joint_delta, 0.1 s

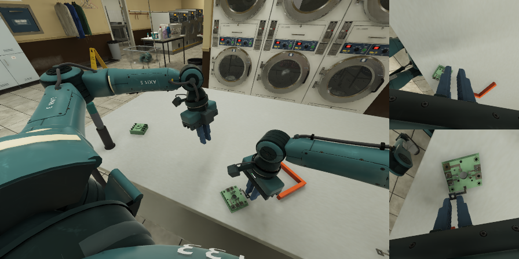R joints 96 0 -110 88 97 -70 115, 399 71 59, -1 0 -100, 48 87 0, 12. L joints 102 70 -98 115 -78 79 124, 413 268 170, 7 -22 -97, 98 -16 11, 13. Torso joints 325. Base. Head 39 38. Camera 96 55 506, 61 50 -61, 64 -77 0

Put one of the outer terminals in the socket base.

R486490491490489506500498 L521499497502472595463500 B500500500
